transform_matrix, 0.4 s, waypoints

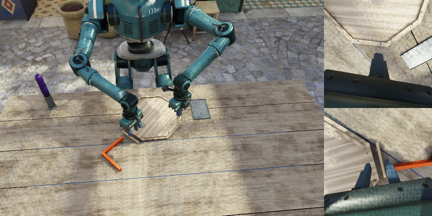R 541 -72 62, 1 0 -100, 73 -69 1, 34. L 491 161 113, 0 0 -100, -64 77 0, 0. Base. Camera 1293 0 1064, -66 6 -75, 9 100 0
right matrix: 0.688 0.726 0.007 0.541 0.726 -0.688 -0.004 -0.072 0.001 0.008 -1.000 0.062; gripper: 0.034
left matrix: -0.768 -0.640 -0.003 0.491 -0.640 0.768 -0.003 0.161 0.004 0.000 -1.000 0.113; gripper: 0.000
base: 0.000 0.000 0.000

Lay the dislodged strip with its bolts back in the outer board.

right matrix: 0.688 0.726 0.007 0.541 0.726 -0.688 -0.006 -0.072 0.001 0.009 -1.000 0.062
left matrix: -0.768 -0.640 -0.003 0.491 -0.640 0.768 -0.005 0.162 0.005 -0.002 -1.000 0.112
base: 0.002 -0.006 0.000
